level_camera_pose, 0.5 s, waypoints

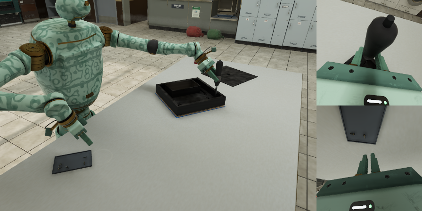R -287 576 705, 38 91 16, -59 10 80, 10. L 327 474 1122, 64 66 -39, -52 0 -86, 35. Base. Camera 1407, 0 50 87, 100 0 0
R428644426538591516441510580010 L582618531564566461448500414035 B500500500

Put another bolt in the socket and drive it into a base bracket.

R426648422530594517451500587010 L581623530564566461448500415026
